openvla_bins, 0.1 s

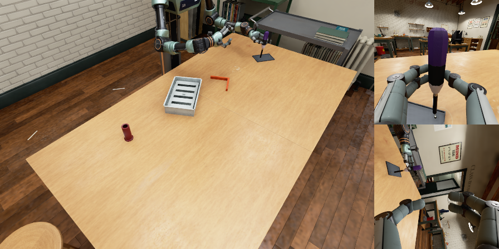R 272 -539 1293, 87 -38 30, 2 -59 -81, 40, tips 0 -29 129, 12 28 131, -12 28 131. L 564 -608 1584, 44 70 -57, -90 33 -28, 24, tips 0 21 145, 12 -21 146, -12 -21 146. Base. Camera 877, -1 -69 -72

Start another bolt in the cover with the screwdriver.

128 128 128 128 128 128 82 128 128 128 128 128 128 128 128 128 128 130 131 127 127 129 20 128 128 128 128 128 128 128 128 128 128 128 128
